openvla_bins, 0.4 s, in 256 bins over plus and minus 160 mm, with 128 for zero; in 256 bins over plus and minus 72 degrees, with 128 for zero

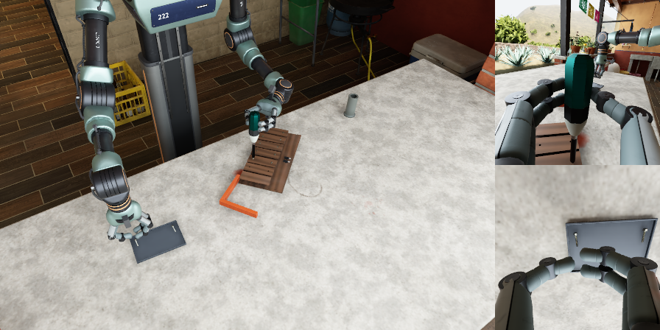R -325 204 1088, 3 69 72, 90 -33 29, 6, tips 0 -12 130, 12 11 131, -12 11 131. L 25 -137 1257, -45 59 -67, -89 -33 31, 27, tips 0 23 145, 12 -21 147, -12 -22 146. Base. Camera 964, 0 -71 -70

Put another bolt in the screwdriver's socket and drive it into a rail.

128 128 128 128 128 128 11 128 128 128 128 128 128 128 128 128 128 130 130 128 128 128 24 128 128 128 128 128 128 128 128 128 128 128 128
